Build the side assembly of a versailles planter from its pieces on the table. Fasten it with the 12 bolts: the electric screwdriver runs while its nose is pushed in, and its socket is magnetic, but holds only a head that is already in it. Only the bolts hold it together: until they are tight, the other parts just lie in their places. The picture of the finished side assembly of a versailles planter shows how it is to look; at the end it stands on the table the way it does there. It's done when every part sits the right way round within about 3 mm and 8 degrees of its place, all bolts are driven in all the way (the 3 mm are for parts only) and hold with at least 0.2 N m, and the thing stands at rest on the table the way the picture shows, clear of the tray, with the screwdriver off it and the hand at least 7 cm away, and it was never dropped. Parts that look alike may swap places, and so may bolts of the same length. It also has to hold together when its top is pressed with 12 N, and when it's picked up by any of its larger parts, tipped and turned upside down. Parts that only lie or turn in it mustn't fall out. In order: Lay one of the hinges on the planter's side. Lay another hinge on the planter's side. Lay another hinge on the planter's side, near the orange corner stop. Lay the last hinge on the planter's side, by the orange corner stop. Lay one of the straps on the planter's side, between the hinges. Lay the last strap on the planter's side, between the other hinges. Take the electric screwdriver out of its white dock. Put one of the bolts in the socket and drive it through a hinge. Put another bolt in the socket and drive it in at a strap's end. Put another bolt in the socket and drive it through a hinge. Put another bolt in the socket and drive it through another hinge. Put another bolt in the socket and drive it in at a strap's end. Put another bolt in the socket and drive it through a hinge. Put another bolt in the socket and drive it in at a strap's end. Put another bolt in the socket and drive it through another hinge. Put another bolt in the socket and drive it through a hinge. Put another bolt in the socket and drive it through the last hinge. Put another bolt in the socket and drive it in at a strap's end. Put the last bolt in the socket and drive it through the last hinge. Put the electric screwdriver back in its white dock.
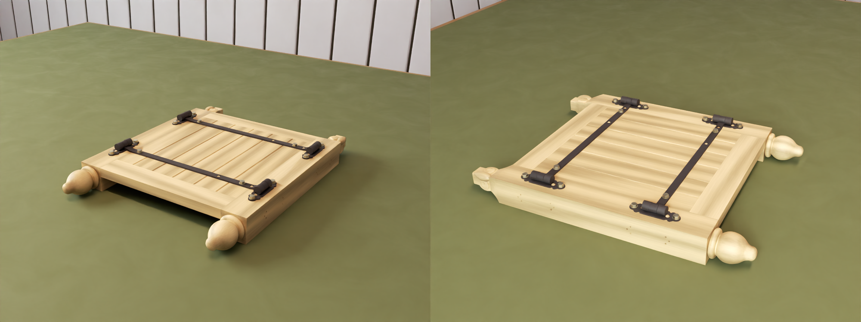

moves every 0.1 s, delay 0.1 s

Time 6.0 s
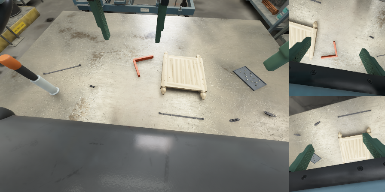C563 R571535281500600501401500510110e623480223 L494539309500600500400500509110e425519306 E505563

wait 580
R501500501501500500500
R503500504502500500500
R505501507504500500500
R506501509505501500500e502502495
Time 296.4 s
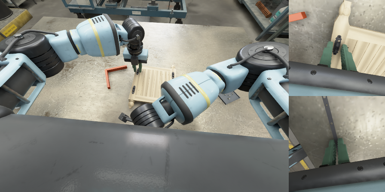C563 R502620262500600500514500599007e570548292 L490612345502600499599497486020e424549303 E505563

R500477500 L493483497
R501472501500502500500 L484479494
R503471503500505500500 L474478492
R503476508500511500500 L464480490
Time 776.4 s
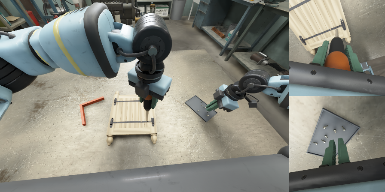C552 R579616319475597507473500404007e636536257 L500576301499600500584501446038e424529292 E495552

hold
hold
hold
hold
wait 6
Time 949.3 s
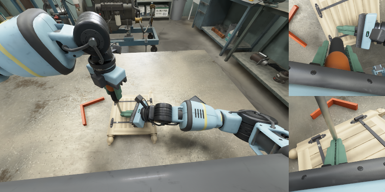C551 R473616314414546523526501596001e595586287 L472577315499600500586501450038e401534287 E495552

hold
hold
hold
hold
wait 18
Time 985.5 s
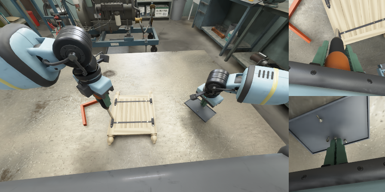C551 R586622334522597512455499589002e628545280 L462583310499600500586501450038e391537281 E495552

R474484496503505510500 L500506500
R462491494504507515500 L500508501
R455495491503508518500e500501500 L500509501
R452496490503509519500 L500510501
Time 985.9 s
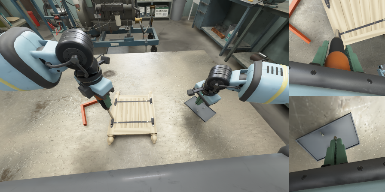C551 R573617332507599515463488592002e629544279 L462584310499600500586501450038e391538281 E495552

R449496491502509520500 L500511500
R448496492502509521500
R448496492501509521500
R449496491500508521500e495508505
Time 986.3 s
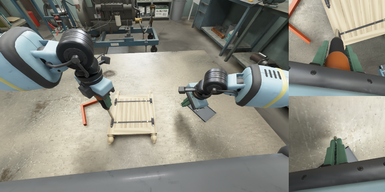C551 R551615327479596520482477596002e628546280 L462584310499600500586501450038e391538282 E495552

R448495490499508521500
R447493489499508521500
R448492489498508521500
R451493491497507521500
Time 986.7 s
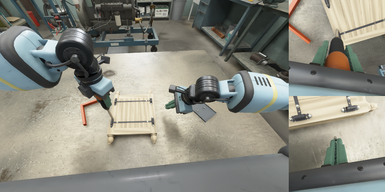C551 R528612322453585523502476597002e625551283 L462584310499600500586501450038e391538282 E495552

R451494491496506521500e487519507
R449495491496506521500
R448495490495506521500
R449494489495505521500e479534503
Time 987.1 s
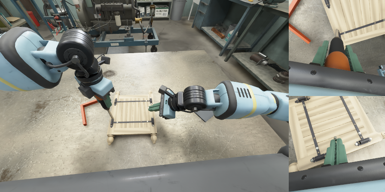C551 R505610317431568523518485597002e618560286 L462584310499600500586501450038e391538282 E495552

R452495491495504519500
R456497495495503516500
R460503500497502511500e472530503
R465510505499502506500
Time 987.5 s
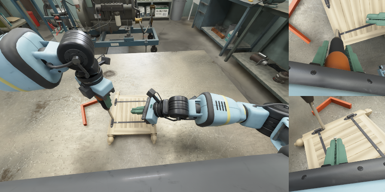C551 R484608314416550522525499597002e608576288 L462585310499600500586501450038e391539282 E495552

R470514506
R475515505500500501500
R481513504e481507504
R487511504
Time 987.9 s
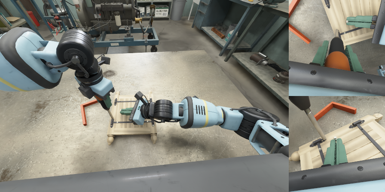C551 R472614316415547523526501596002e595584289 L462584310499600500586501450038e391539282 E495552

R494508503
R498508501
R500505501
R500503501
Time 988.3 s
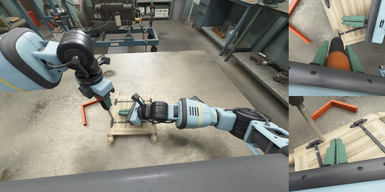C551 R469617316414546523526500596002e592586290 L462585310499600500586501450038e391539282 E495552

hold
R500504501
hold
hold
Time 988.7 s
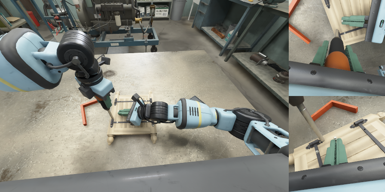C551 R469617316414546523526500597002e592586289 L462585310499600500586501450038e391539282 E495552

hold
hold
hold
hold
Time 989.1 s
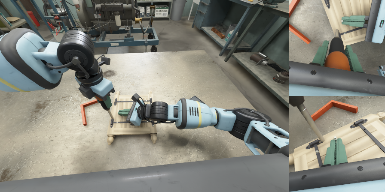C551 R469617316414546523526500597002e592586289 L462585310499600500586501450038e391539282 E495552

hold
hold
hold
hold
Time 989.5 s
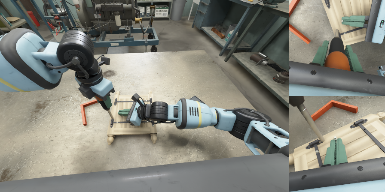C551 R469617316414546523526500597002e592586289 L462585310499600500587501450038e391539282 E495552

hold
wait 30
L500504500
L500500500
L500493500
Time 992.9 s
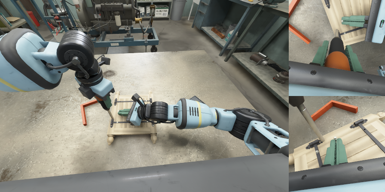C551 R469617316414546523526500597002e592586289 L462585310499600500586501450038e391539282 E495552

L500487501
L503481503e504488502
L507481506
L511485510
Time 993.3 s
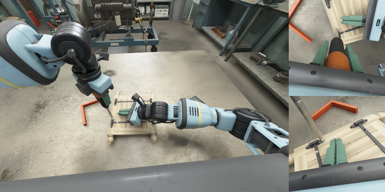C551 R469617316414546523526500597002e592586289 L462579310499600500586501450038e392536282 E495552

L512488513
L509491511
L506496508
L503498504
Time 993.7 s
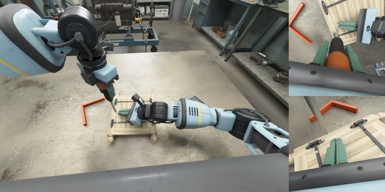C551 R469617316414546523526500597002e592586289 L467575315499600500587501450038e397533285 E495552

hold
hold
hold
hold
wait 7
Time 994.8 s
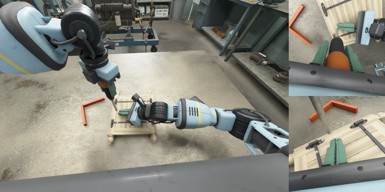C551 R469617316414546523526500597002e592586289 L468574316499600500586501450038e398533286 E495552

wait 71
L500500501500496500500
L500501501500491500500
L501501501500485500500
L501502502500480500500
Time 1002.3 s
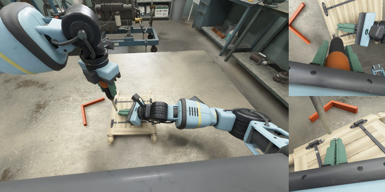C551 R469617316414546523526500597002e592586289 L468575316499600500590501456038e398533286 E495552

L501502503500477500500
L501503502500476500500
R501503501 L501503502500476500500e500497500
L501503502500477500500
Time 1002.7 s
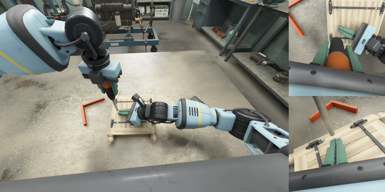C551 R469617316414546523526500597002e592586289 L468576317499600500599501488038e398533286 E495552

L501502502500482500500
L501502501500489500500
L500502500
L500502500
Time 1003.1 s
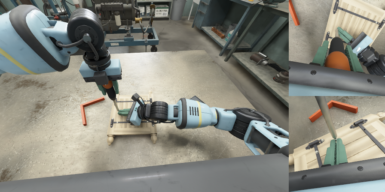C551 R469616316414546523526500597002e592586289 L468577317499600500599501515038e399532286 E495552

L500501500500503500500
L500500500500505500500
L500499500500506500500
L500500500500506500500
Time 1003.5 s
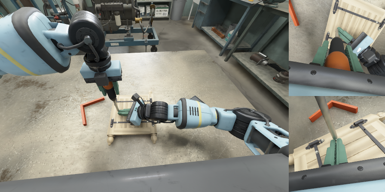C551 R469616316414546523526500597002e592586289 L468578317499600500599501512038e399533286 E495552

L500500500500506500500
L501500500500506500500
L501499500500506500500
L501499500499506499500
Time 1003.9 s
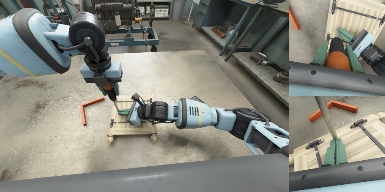C551 R469616316414546523526500597002e592586289 L468578317499600500600501502038e399533286 E495552

L500499501499506499500
L501499501500504499500
L501499500500500499500
L501499500500497499500
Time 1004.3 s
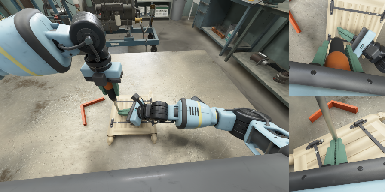C551 R469616316414546523526500597002e592586289 L468578317499600500600501495038e399533286 E495552

L500499500500494499500
L500499500500493499500
L500499500500495499500
hold
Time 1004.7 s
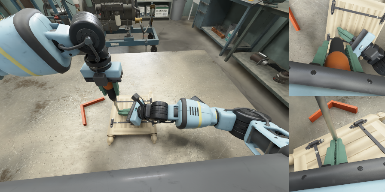C551 R469616316414546523526500597002e592586289 L468578317499600500600501502038e399533286 E495552

L501498500
hold
hold
hold
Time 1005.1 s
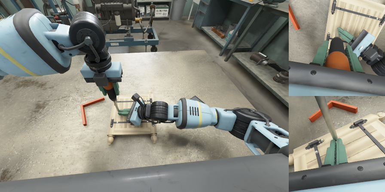C551 R469616316414546523526500597002e592586289 L468578317499600500600501504038e399533286 E495552

hold
hold
hold
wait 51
R500504500500500499514
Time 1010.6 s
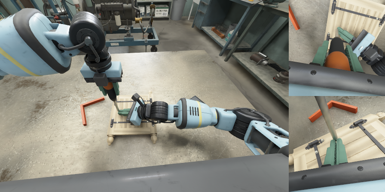C551 R469616316414546523526500597002e592586289 L468578317499600500600501504038e399533286 E495552

R500504500500500499507
hold
hold
hold
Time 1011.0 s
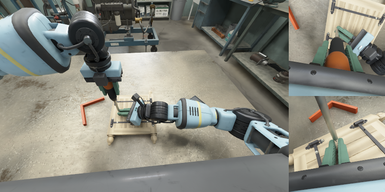C551 R469616316414546523526500597007e592586289 L469578317500600500600500504038e399533286 E495552

hold
L499499500
L499497500
R503502500 L498494497
R507500499 L497491493
R513495497 L494491485
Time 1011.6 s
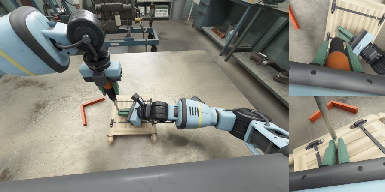C551 R469616316414546523526500597007e592586289 L468577317500600500600500504038e398533286 E495552

R521488494 L491496474500500501500
R527483493498501500500e527485495 L490501468
R532483493496502499500 L490504467
R534486496491505499500 L492505472
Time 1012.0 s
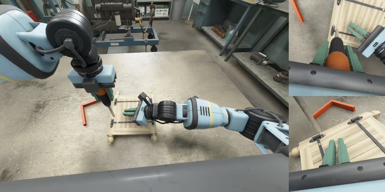C551 R478612314415547523527501596007e601582287 L465575306499600500600501504038e393532282 E495552

R534492499484508500500 L495505482
R533497503478511499500e524484493 L498502491
R532499506476514499500 L499500496e498498498
R531501506475516499500
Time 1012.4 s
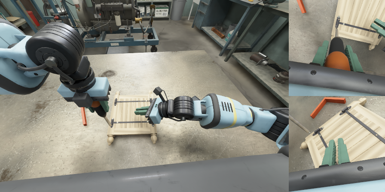C551 R493608314418553522538522590007e613576283 L462578298499600500600501504038e388534279 E495552

R532502505474516498500
R533504505475517498500 L500501500
R532502507476518498500
R531503507476518498500
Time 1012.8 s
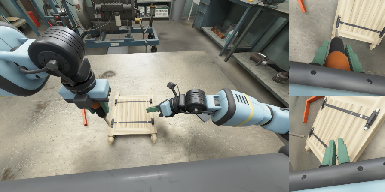C551 R507610317425563520559551563007e621571279 L462579298499600500600501504038e388534279 E495552

R533503507477519497500e515488493
R534502506478520497500
R534501505478521497500
R533501506479521497500
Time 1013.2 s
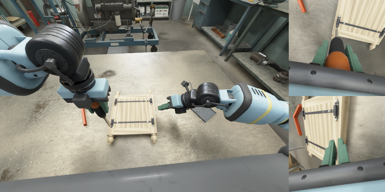C551 R522610319433572517574564521007e627566274 L462578298499600500600501504038e388534279 E495552

R533504506479521496500
R533504506480522496500
R533504505481523496500
R533504505482523496500
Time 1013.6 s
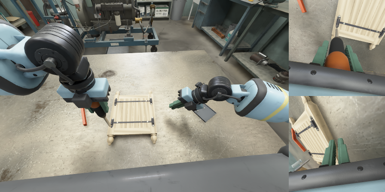C551 R536610322441580513576560476007e632562270 L462578298499600500600501504038e388534279 E495552

R534503506482524495500
R535502507483524495500e507489495
R535502506484525495500 Le499497499
R535502506484525495500
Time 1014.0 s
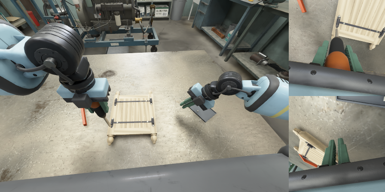C551 R551612325451587510563543435007e635558267 L462578298499600500600501504038e388534279 E495552

R533503506485525495500
R532505505486526494500
R532503506487527494500
R532503505488526494500
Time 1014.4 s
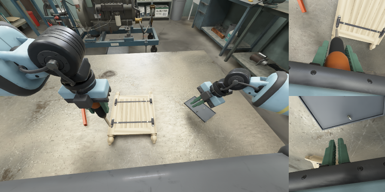C551 R566614328462592507534520408007e637555265 L462579298499600500600501504038e388534279 E495552

R531503504489525494500
R525504503491521494500
R517507502494515496500
R511509502497508498500
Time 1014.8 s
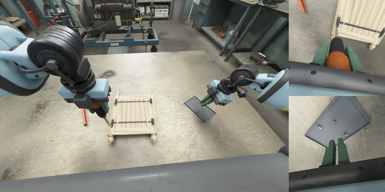C551 R579615330472596503498503400007e638554264 L462579298499600500600501504038e388534279 E495552

R505507500499503499500
R501504499
R499502500
R500501500
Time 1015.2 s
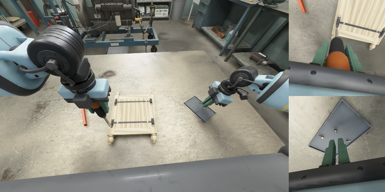C551 R582618330474597503490500400007e638554264 L462579298499600500600501504038e388534279 E495552

hold
hold
hold
hold
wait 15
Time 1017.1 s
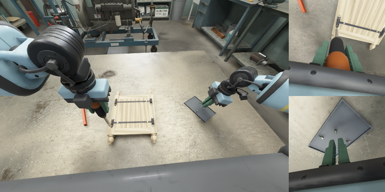C551 R582619330474597503491500400007e638554264 L462579298499600500600501504038e388534279 E495552

hold
hold
hold
hold
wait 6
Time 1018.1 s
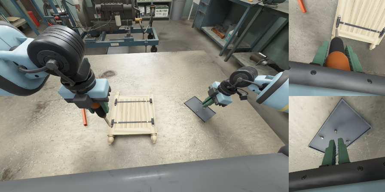C551 R582619330474597503491500400007e638554264 L462579298499600500600501504038e388534279 E495552

hold
hold
hold
hold
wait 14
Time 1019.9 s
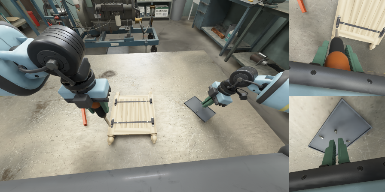C551 R582619330474597503491500400007e638554264 L462579298499600500600501504038e388534279 E495552

hold
hold
hold
hold
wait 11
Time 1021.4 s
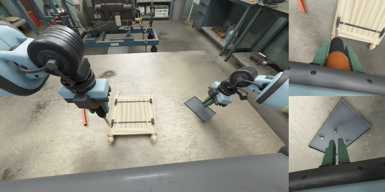C551 R582619330474597503491500400007e638554264 L462579298499600500600501504038e388534279 E495552

hold
hold
hold
hold
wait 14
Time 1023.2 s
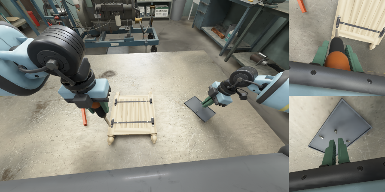C551 R582619330474597503491500400007e638554264 L462579298499600500600501504038e388534279 E495552

hold
hold
hold
hold
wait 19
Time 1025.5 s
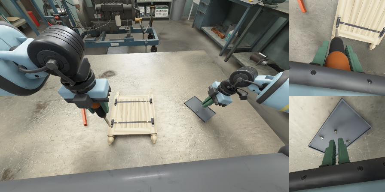C551 R582619330474597503491500400007e638554264 L462579298499600500600501504038e388534279 E495552

hold
hold
hold
hold
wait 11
